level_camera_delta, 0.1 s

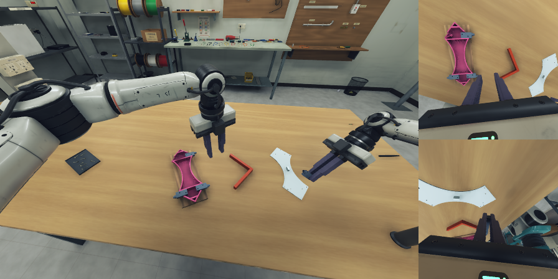R 385 466 283, -59 77 -25, 10 -23 -97, 10. L 23 385 338, 8 100 4, 89 -9 44, 36. Base. Head 0 44. Camera 564, 0 69 72, 100 0 0

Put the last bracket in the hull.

R448493502480516508490 L505508495500508500500 B500500500
